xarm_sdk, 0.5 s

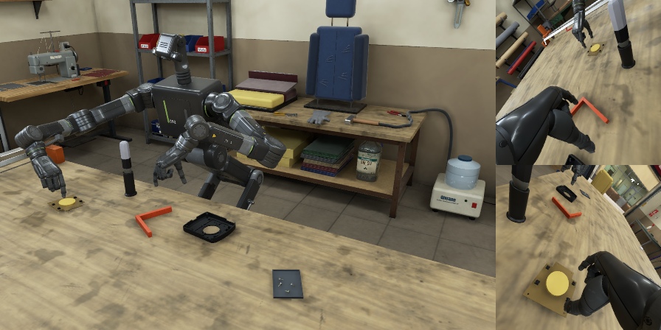R 651 -134 67, 0 4 -100, 16 99 4, 47, tips 15 5 125, 15 91 125, 6 44 74, -10 40 66, -21 39 60. L 480 268 131, 0 -2 -100, -72 69 -1, 57, tips 15 4 125, 16 -93 125, 6 -43 74, -10 -40 66, -21 -39 60. Base. Camera 1431 1193 734, -78 -49 -39, -53 85 -2
right.set_servo_cartesian([651.0, -133.8, 66.6, 177.7, -0.1, 171.1])
right.set_gripper_position(418)
right.move_thumb(14.9, 5.1, 124.7)
right.move_index(15.3, 90.7, 125.5)
right.move_middle(5.8, 43.9, 74.0)
right.move_ring(-10.1, 40.1, 66.0)
right.move_little(-21.4, 38.7, 59.8)
left.set_servo_cartesian([479.9, 268.4, 131.2, -179.3, -0.9, -133.8])
left.set_gripper_position(504)
left.move_thumb(15.1, 3.5, 125.4)
left.move_index(15.5, -93.3, 125.5)
left.move_middle(6.4, -43.4, 74.4)
left.move_ring(-9.8, -40.3, 66.1)
left.move_little(-21.3, -39.3, 59.9)
base.move(0.0, 0.0, 0.0)

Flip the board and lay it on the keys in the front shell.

right.set_servo_cartesian([649.0, -149.0, 70.1, 169.5, -0.3, 170.7])
right.set_gripper_position(104)
right.move_thumb(15.9, 33.8, 120.7)
right.move_index(16.3, 61.2, 122.5)
right.move_middle(5.8, 43.9, 72.0)
right.move_ring(-10.1, 40.1, 64.0)
right.move_little(-21.4, 39.7, 57.8)
left.set_servo_cartesian([529.5, 172.8, 113.4, -176.8, -6.2, -128.7])
left.set_gripper_position(510)
left.move_thumb(15.3, 8.5, 124.3)
left.move_index(15.3, -83.4, 125.5)
left.move_middle(6.4, -43.4, 74.8)
left.move_ring(-9.8, -40.2, 66.5)
left.move_little(-21.2, -39.3, 60.0)
base.move(0.0, 0.2, 0.0)
